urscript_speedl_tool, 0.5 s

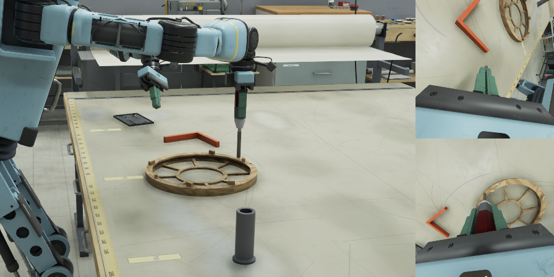R 104 458 1868, 0 100 -1, 17 -1 -99, 32. L -161 518 2192, 17 70 -69, -55 -52 -66, 2. Base. Camera 620, 1 28 96, 100 -2 0

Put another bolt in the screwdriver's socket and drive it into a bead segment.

speedl(in_tool([0.001, 0.002, 0.000, 0.00, 0.00, 0.00]), a=5) # right
rq_move(255) # right
speedl(in_tool([0.111, 0.031, 0.075, -0.31, 0.44, 0.68]), a=5) # left
rq_move(255) # left
set_base([0.000, 0.000, 0.000])
